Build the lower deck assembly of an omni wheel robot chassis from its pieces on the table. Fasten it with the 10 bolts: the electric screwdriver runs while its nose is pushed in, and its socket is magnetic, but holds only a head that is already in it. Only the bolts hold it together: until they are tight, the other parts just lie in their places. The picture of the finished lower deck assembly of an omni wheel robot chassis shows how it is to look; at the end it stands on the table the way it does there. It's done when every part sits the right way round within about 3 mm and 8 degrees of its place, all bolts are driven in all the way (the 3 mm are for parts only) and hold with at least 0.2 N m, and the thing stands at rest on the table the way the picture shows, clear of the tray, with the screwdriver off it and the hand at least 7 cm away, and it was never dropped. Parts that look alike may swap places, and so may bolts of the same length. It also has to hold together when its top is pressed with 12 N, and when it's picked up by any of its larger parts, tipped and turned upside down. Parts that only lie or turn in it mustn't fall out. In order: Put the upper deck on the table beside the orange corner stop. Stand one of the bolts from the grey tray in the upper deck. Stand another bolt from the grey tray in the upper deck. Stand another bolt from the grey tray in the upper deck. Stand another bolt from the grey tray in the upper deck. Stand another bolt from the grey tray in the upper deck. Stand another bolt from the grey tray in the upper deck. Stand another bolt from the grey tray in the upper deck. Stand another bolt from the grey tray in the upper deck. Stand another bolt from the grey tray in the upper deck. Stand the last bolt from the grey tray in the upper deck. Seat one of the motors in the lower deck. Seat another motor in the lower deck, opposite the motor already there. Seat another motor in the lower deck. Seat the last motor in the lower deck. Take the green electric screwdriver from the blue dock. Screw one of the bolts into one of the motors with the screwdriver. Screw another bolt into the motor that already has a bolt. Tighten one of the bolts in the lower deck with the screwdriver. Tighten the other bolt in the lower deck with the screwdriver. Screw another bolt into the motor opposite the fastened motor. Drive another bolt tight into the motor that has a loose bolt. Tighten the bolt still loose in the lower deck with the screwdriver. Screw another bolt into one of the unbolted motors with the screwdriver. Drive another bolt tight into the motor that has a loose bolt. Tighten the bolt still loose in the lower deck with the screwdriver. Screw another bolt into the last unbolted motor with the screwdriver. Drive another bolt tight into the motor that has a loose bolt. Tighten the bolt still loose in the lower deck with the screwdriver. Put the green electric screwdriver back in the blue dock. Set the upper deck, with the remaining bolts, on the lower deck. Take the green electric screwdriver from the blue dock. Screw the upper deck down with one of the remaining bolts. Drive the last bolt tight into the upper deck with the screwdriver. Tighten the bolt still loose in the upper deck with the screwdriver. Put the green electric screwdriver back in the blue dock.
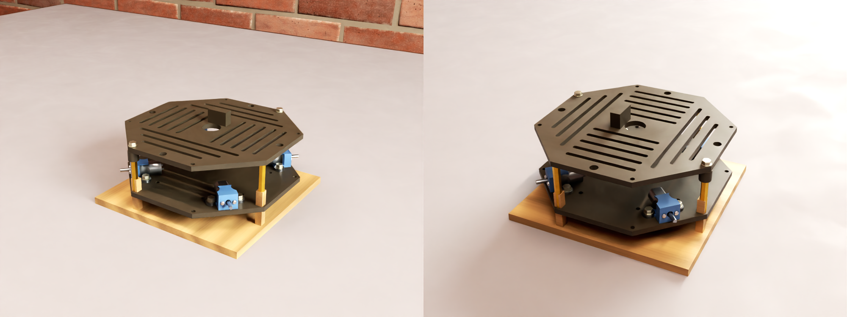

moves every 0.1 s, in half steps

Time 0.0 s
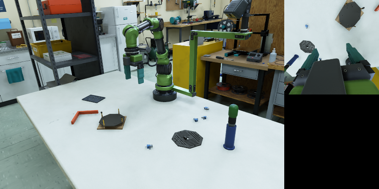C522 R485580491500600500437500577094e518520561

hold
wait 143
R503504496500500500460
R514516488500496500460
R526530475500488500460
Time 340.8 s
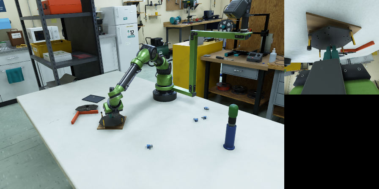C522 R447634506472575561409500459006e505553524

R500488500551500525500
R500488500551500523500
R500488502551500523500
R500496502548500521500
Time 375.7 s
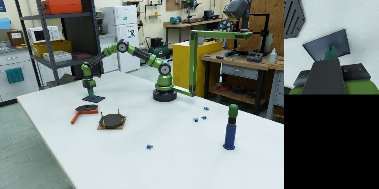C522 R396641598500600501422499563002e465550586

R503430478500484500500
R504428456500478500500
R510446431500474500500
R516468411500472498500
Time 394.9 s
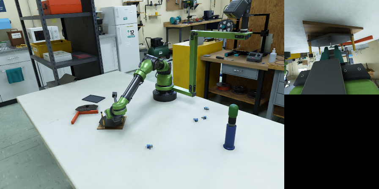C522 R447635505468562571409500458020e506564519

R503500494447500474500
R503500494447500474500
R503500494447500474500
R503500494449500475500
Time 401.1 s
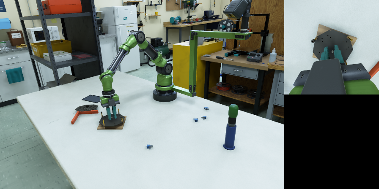C522 R449637503504600493409500458020e489535554

hold
R500500500500500500495
hold
R500500500500500500497
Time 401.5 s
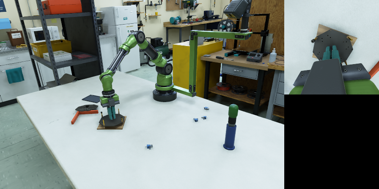C522 R449637503504600493409500458009e489535554

hold
hold
hold
R500500500500500500497
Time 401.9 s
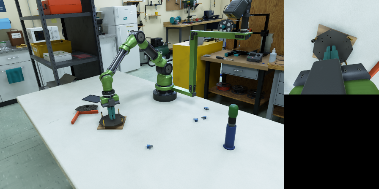C522 R449637503504600493409500458005e489535554

hold
hold
R500500500500500500504
hold
hold
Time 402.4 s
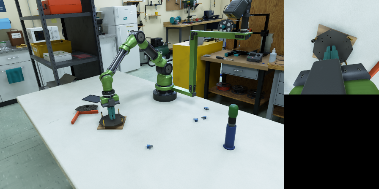C522 R449637503504600493409500458005e489535554

hold
hold
R500492500500502500500
R498472502500510500500
R491454507500522500500
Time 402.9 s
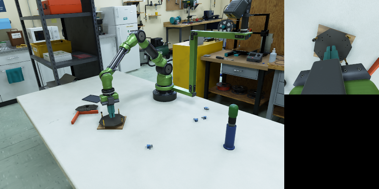C522 R448633503503600492407500463005e490534555

R475448519500540498500
R458454528498554498500
R444472539498560498500
R439488544498560498500
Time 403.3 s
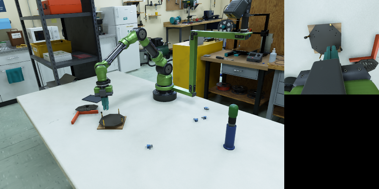C522 R439625510501600490400501502005e492531558

R437494546498560498500
R435496545498560500500
R435500545498560500500
R435502545496560497500
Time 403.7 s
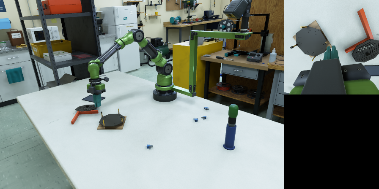C522 R425624520498599489411503546005e488533560

R437500548496560497500
R437498548494560497500
R439502546494560497500
R439504546494560497500
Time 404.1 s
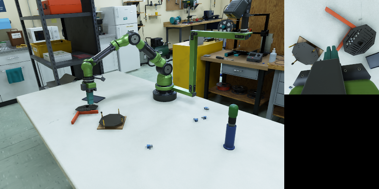C522 R412625530495599487440508580005e483536561

R439504546495558495500
R437502546495558495500
R439504546493560495500
R444514543492556497500
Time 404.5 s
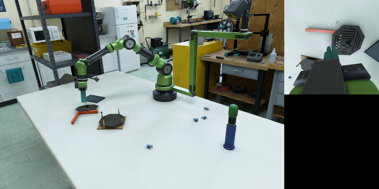C522 R399626540493599484481514597005e476542563

R455532532494546497500
R469544520496532497500
R484544510
R495534503
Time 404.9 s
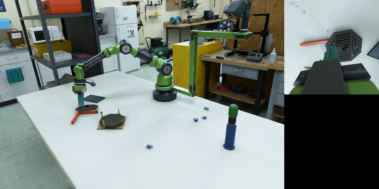C522 R393634544491598484500516599005e470549563

R502518500
hold
hold
hold
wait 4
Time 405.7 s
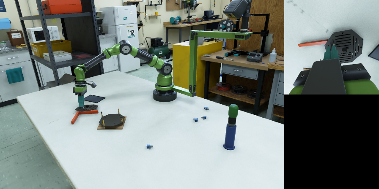C522 R394635544491598484500516599005e470549563

R500500500500502500500
hold
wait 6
R500502498
R499510496500498500500
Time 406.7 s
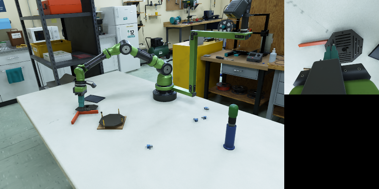C522 R393635544491598484500516599005e470549563

R499518494
R500514498
hold
R500500500
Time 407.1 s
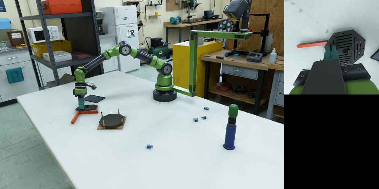C522 R393638543491598484500516599005e469550563

hold
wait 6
R500504500
R500508498
R500508498
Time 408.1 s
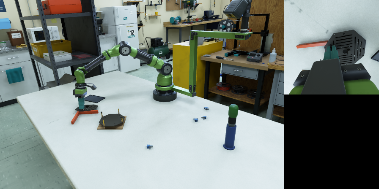C522 R393639543491598484500516599005e469551563

hold
R500500500
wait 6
R500500500500500500515
R500500500500500500509
hold
hold
hold
hold
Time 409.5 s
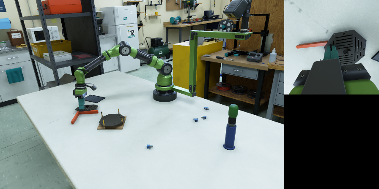C522 R393639543491598484500516599005e469551563

hold
hold
hold
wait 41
R500498502500498500500
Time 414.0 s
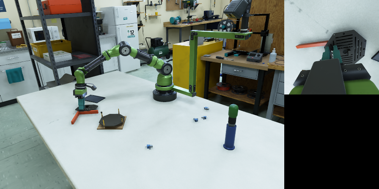C522 R393639543491598484500516599014e469551563

R500482514504488501500
R500466532506474501497
R498466558510456503507
R497472580512444504500
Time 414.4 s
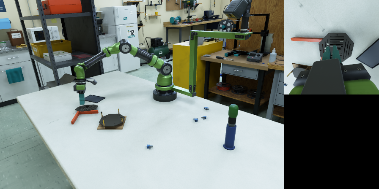C522 R393633553493599487475511596011e469548567

R497478591514438500500
R497480591514436500500
R500480589512436500500
R500478589512436498500
